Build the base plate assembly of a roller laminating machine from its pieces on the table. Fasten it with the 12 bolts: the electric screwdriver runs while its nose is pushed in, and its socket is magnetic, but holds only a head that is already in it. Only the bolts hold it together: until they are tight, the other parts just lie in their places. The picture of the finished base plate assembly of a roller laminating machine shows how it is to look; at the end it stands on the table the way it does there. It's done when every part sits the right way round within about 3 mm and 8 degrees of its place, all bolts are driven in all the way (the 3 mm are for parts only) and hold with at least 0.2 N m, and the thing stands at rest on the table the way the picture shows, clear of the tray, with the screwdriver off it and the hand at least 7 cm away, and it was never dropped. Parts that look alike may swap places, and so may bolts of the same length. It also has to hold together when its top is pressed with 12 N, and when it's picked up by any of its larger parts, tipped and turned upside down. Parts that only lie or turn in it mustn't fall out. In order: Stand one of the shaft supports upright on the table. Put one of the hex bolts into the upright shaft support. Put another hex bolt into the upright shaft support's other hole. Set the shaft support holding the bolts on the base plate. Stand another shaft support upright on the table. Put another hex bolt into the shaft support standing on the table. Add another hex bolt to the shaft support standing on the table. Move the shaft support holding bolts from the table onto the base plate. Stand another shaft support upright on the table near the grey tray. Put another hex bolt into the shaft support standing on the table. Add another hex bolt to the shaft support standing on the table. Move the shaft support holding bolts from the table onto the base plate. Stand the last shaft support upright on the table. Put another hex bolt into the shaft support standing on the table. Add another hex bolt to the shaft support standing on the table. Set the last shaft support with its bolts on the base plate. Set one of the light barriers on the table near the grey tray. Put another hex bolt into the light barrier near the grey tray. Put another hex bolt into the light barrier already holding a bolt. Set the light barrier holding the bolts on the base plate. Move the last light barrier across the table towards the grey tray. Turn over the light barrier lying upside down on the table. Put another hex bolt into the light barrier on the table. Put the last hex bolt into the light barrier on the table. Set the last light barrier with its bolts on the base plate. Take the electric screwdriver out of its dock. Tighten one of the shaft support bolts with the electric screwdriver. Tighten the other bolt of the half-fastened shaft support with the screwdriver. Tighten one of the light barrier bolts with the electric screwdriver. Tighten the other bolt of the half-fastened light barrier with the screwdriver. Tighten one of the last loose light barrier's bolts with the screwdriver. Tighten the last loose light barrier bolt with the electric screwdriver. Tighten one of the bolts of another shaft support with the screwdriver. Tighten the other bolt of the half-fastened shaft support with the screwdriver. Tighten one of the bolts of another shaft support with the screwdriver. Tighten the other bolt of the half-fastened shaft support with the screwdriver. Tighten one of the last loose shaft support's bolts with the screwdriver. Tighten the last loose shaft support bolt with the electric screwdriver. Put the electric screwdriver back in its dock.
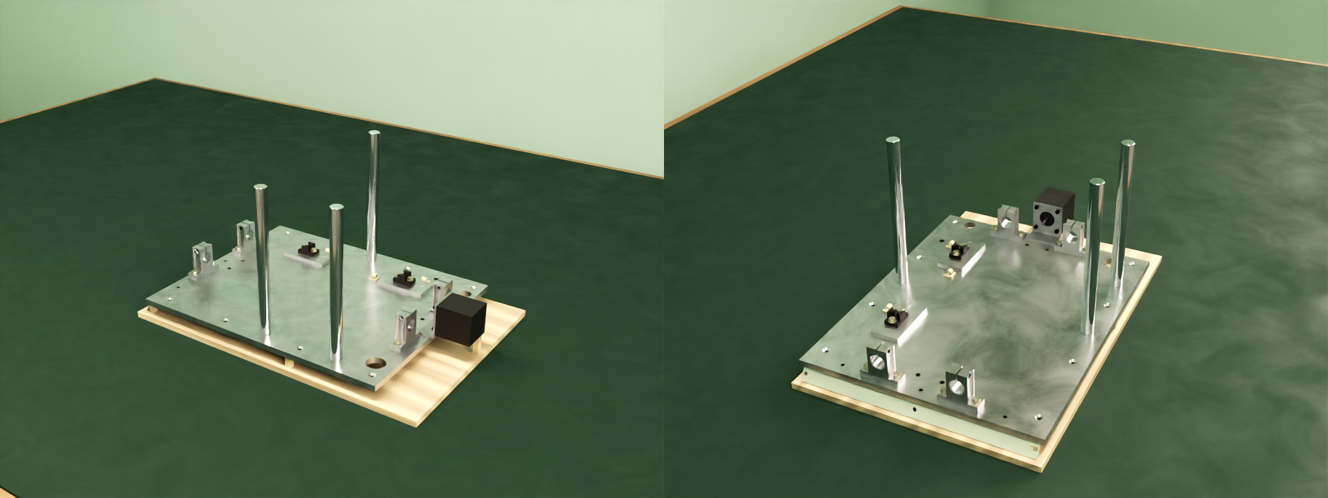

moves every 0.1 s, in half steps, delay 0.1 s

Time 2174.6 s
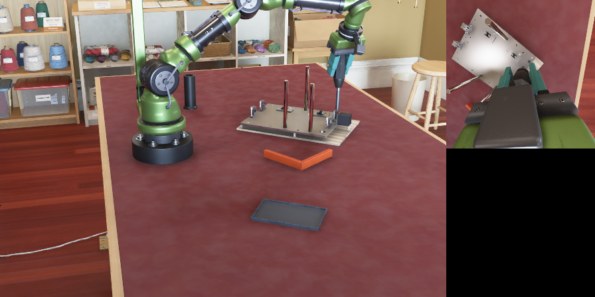C522 R587615684487592536593500536037e518558655

hold
R500510500
hold
R500508500
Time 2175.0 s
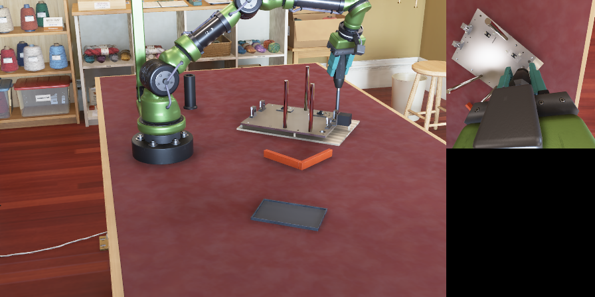C522 R587615684487592536593499536037e518558655

hold
hold
hold
hold
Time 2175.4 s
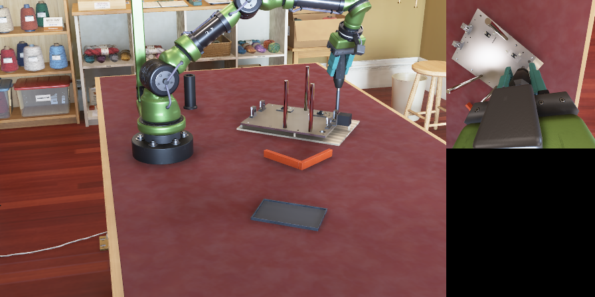C522 R587615684487592536593499536037e518558655

hold
hold
hold
hold
